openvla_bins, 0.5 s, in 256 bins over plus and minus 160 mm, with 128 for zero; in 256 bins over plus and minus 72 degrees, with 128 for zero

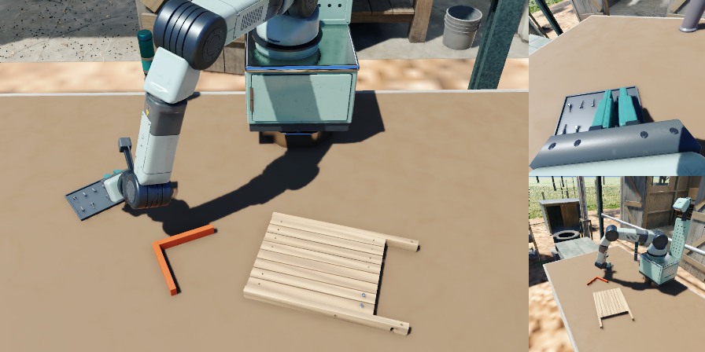R -347 5 1322, -53 -10 84, 79 -41 45, 13. Camera 915, 0 -74 -67

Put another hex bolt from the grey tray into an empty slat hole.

126 131 132 128 129 129 0
